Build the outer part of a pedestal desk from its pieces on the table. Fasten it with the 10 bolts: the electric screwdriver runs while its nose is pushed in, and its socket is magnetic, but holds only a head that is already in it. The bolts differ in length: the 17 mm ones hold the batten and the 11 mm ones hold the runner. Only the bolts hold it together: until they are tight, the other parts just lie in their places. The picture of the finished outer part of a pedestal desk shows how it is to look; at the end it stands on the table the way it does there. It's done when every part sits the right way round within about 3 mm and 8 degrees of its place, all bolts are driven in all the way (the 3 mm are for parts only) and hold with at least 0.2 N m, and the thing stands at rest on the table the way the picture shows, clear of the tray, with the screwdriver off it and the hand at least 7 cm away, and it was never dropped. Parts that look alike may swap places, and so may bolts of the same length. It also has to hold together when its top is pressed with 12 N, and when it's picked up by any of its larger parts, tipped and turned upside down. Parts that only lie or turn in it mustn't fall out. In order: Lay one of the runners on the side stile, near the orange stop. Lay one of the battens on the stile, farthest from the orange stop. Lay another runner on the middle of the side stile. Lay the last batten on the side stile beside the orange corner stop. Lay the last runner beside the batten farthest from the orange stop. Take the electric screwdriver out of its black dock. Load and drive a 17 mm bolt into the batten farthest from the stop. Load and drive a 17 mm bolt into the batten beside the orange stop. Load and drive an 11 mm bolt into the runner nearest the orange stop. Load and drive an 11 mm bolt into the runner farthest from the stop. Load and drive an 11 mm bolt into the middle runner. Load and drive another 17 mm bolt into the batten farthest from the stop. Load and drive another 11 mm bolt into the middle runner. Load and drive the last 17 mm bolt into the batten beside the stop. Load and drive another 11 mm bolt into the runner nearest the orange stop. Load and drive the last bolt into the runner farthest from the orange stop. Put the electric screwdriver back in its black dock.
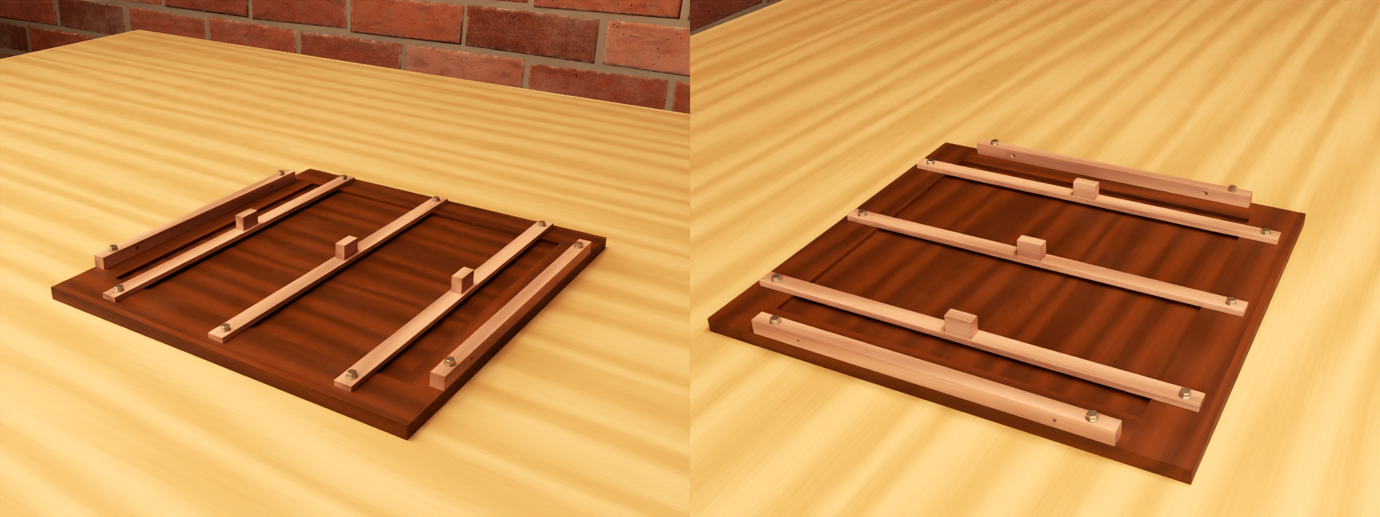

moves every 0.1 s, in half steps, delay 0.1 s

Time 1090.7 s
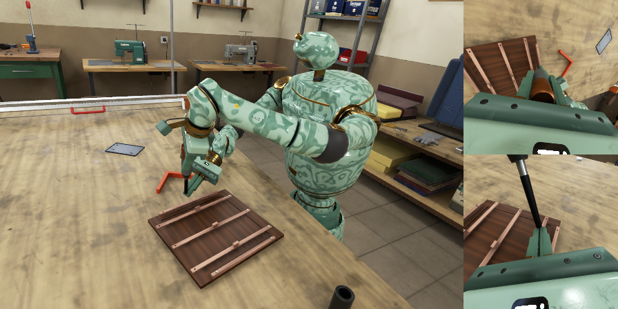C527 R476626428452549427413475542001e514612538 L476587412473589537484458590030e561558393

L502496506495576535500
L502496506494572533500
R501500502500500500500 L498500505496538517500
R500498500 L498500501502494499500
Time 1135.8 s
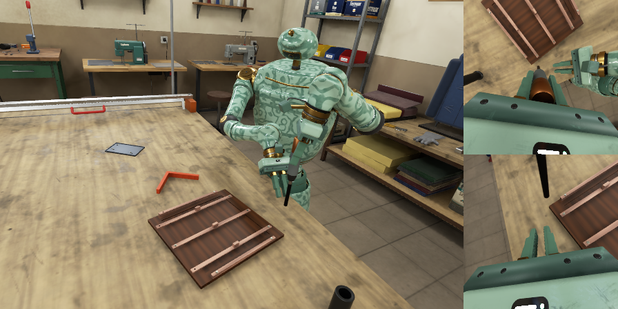C527 R558627437523571433405501468014e509605534 L555584421480598504516499599029e616563455

B486450565
B488455559
B489460552
L500498500 B490467543
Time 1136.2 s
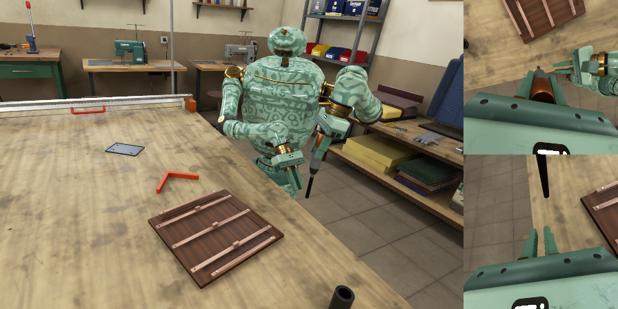C527 R573627449536571439413501450014e506605535 L573584432479598500496499600029e627563479

B492473535
B494480526
B496488516
B498495507
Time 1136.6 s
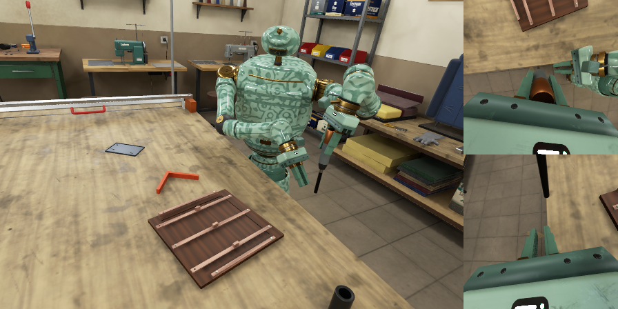C527 R579627456541571443418501442014e504605535 L580584439479598498487499599029e631563493

hold
hold
hold
hold
hold
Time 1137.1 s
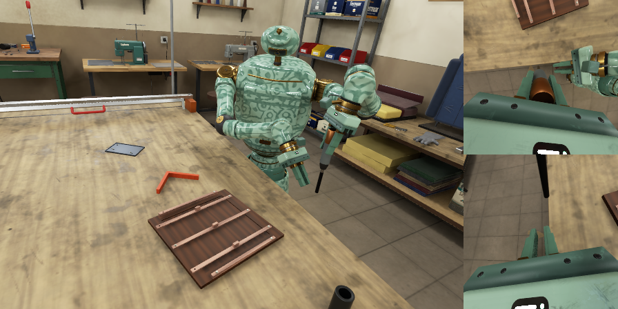C527 R579627456542571443419501442014e504605535 L581584440479598498486499599029e631563494

hold
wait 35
R493498505503504497500 L495496504500502500500
R483498507506510493500 L491496508
R469498513512518488500 L488496507500504500500
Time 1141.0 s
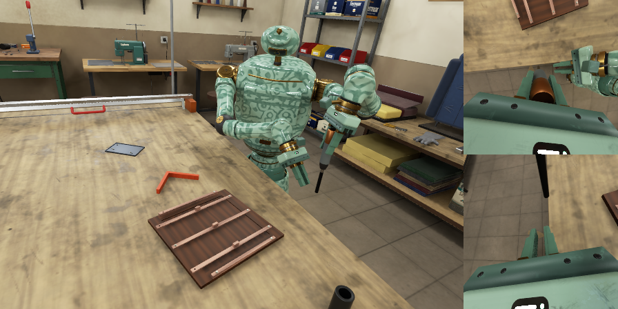C527 R579627457542571443418502443014e504606535 L581584440479598498487499599029e631563494

R452498520522528480500 L492498506
R437500527528540475500 L495498504
R429504532531548471500
R425506532532550469500 L499496503
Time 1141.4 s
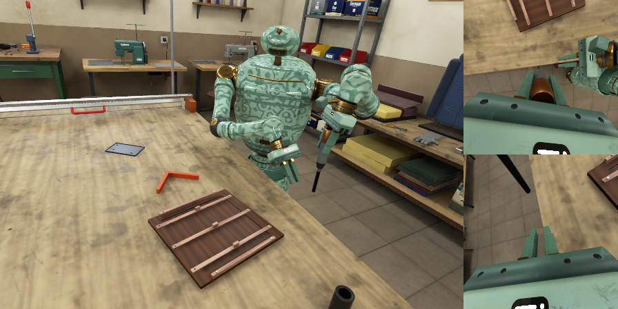C527 R569627460540574445410521463014e497610538 L579584441479598499489499599029e630563494

R421506529535550470500
R419502530533552471500e466526527
R420500532533554471500
R421500534532554473500 L501496502
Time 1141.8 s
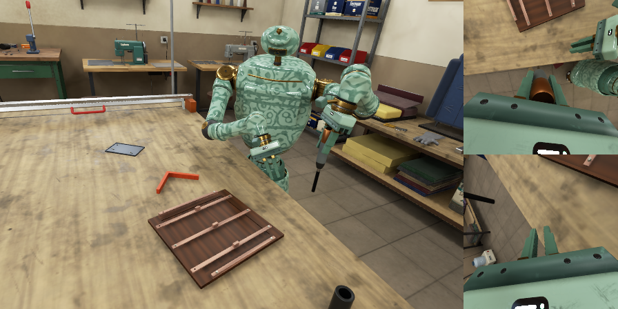C527 R552628466537578449412547506014e488617544 L579584441479598499489499599029e630563494

R423500533532554473500
R423504533532556473500
R421508534532556473500
R420510536530556474500e461512532
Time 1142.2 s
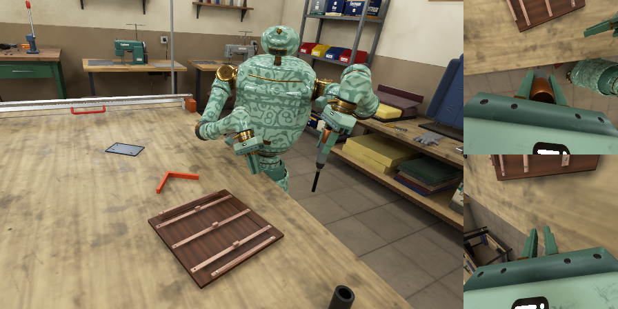C527 R534628473534582453435556552014e479620550 L579584441479598499489499599029e630563494

R418508537529556477500
R417506535529558477500
R418504533529558477500
R420502532528558479500e453492528
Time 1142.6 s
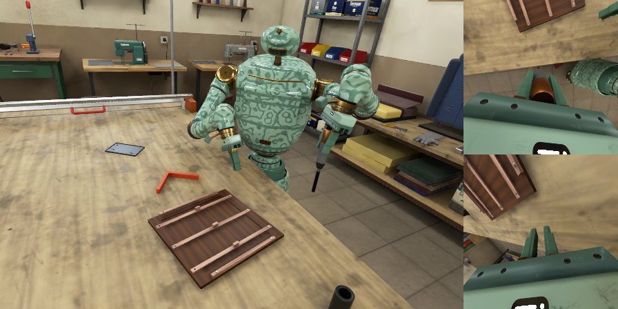C527 R516630480531585458475550583014e469622558 L579584441479598499489499599029e630563494

R423502533528560479500
R423502535528560479500
R419502534526560480500
R418502533524560481500e450480536
